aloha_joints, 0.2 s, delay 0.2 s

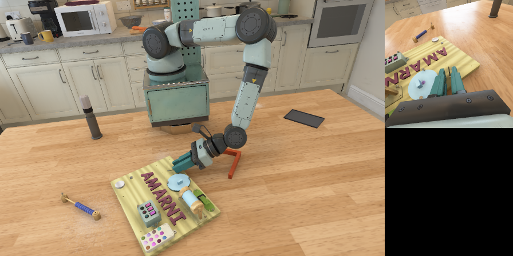R joints -52 76 -26 109 -28 44 -23, 331 -36 33, -5 -88 -47, -100 6 0, 16. Camera 945 -31 575, -84 8 -54, 13 99 -7
[-0.910, 1.333, -0.447, 1.909, -0.490, 0.770, -0.398, 0.17]

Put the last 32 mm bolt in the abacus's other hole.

[-0.912, 1.337, -0.448, 1.912, -0.492, 0.765, -0.394, 0.00]
